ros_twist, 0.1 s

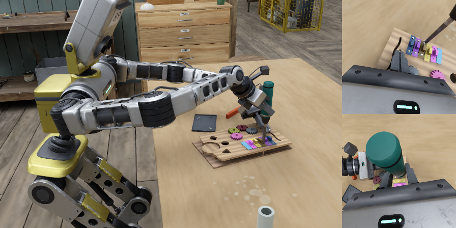R 658 -32 171, 61 36 -71, 50 -86 0, 33. L 682 61 43, 45 -63 -63, -82 -58 -1, 2. Base. Camera 447 -1137 691, -9 90 -43, 100 8 -4

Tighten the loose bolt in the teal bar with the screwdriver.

right_twist: {linear: {x: 0.000, y: 0.000, z: 0.000}, angular: {x: 0.00, y: 0.00, z: 0.00}}
right_gripper: {position: 0.001}
left_twist: {linear: {x: 0.000, y: 0.000, z: 0.000}, angular: {x: 0.00, y: 0.00, z: 0.00}}
left_gripper: {position: 0.000}
cmd_vel: {linear: {x: 0.000, y: 0.000}, angular: {z: 0.00}}
